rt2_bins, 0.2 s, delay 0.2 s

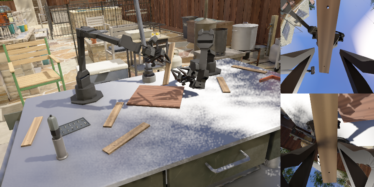R 328 -14 222, -1 85 -53, -86 -28 -43, 41. L 343 31 180, -16 -75 65, 86 22 46, 54. Camera 1384 -551 574, -86 29 -41, 35 93 -8

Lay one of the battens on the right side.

0 109 111 104 88 124 144 112 129 155 135 158 97 115 45
